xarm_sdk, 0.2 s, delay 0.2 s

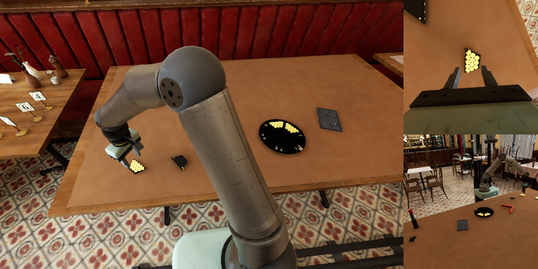R 410 364 54, 0 0 -100, -82 57 0, 50. Base. Camera 9 141 652, 63 -7 -77, -12 -99 0
arm.set_servo_cartesian([410.3, 364.1, 54.4, 180.0, 0.0, -124.5])
arm.set_gripper_position(387)
base.move(0.0, 0.0, 0.0)

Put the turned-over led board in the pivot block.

arm.set_servo_cartesian([409.4, 366.8, 54.7, 180.0, 0.0, -133.0])
base.move(0.0, -0.3, 0.0)
